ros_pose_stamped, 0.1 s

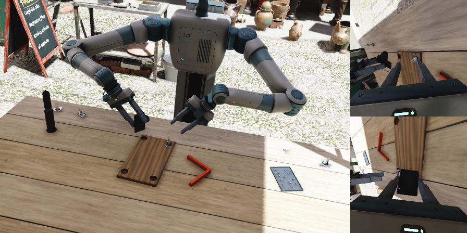R 525 -192 109, 0 61 -79, -19 -78 -60, 66. L 512 -7 113, 0 -63 -77, 3 77 -63, 56. Base. Camera 1760 149 982, -83 -12 -54, -19 98 8
right_pose: {position: {x: 0.5245, y: -0.1921, z: 0.1093}, orientation: {x: -0.942, y: 0.088, z: 0.031, w: 0.323}}
right_gripper: {position: 0.0656}
left_pose: {position: {x: 0.5123, y: -0.0069, z: 0.1130}, orientation: {x: 0.013, y: 0.942, z: -0.336, w: 0.006}}
left_gripper: {position: 0.0558}
base: {forward: 0.0000, left: 0.0000, turn_left: 0.000}

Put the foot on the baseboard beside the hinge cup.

right_pose: {position: {x: 0.5206, y: -0.1754, z: 0.1123}, orientation: {x: -0.914, y: 0.186, z: 0.072, w: 0.353}}
right_gripper: {position: 0.0555}
left_pose: {position: {x: 0.5097, y: -0.0011, z: 0.1160}, orientation: {x: -0.084, y: 0.921, z: -0.378, w: -0.034}}
base: {forward: 0.0002, left: -0.0001, turn_left: 0.000}
